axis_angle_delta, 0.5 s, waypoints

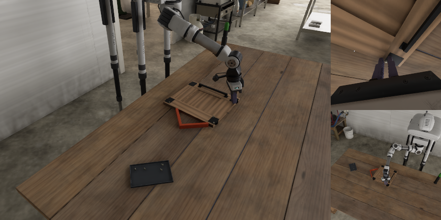R 793 -260 30, 15 10 -98, -56 83 0, 12. Base. Camera 1021 -1238 672, -44 67 -60, 83 55 0

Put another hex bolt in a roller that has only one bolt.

position: -0.1 0.1 1.6; rotation: 0.09 0.09 0.99 0.5
